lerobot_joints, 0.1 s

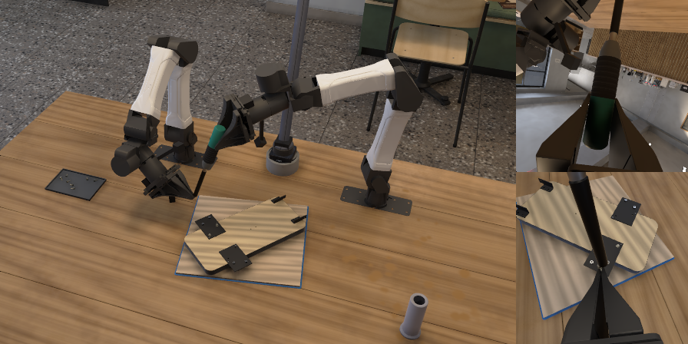R joints -4 -8 140 34 41 93, 316 -160 102, 22 75 -63, 97 -10 21, 1. L joints 66 -9 111 2 108 10, 288 -92 272, 66 -71 -24, 71 69 -9, 30. Camera 1355 363 1150, -73 -24 -64, -32 95 1
{"right_j1.pos": -4.1, "right_j2.pos": -8.0, "right_j3.pos": 139.8, "right_j4.pos": 33.8, "right_j5.pos": 40.6, "right_j6.pos": 92.6, "right_grip.pos": 2, "left_j1.pos": 65.6, "left_j2.pos": -8.8, "left_j3.pos": 110.9, "left_j4.pos": 2.4, "left_j5.pos": 108.1, "left_j6.pos": 9.6, "left_grip.pos": 40}

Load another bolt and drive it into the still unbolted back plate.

{"right_j1.pos": -4.0, "right_j2.pos": -8.0, "right_j3.pos": 139.7, "right_j4.pos": 34.0, "right_j5.pos": 40.6, "right_j6.pos": 93.4, "right_grip.pos": 0, "left_j1.pos": 65.6, "left_j2.pos": -8.8, "left_j3.pos": 110.9, "left_j4.pos": 2.4, "left_j5.pos": 108.1, "left_j6.pos": 9.6, "left_grip.pos": 26}
